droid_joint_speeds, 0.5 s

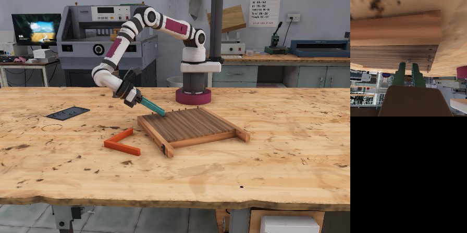R joints 41 66 72 -4 109 -11, 340 -125 53, -15 81 -57, -98 -18 0, 12. Camera 1349 -32 384, -94 -4 -33, -4 100 -1

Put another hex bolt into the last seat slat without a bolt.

[-0.02, 0.04, -0.02, -0.01, -0.01, -0.01, 0.88]
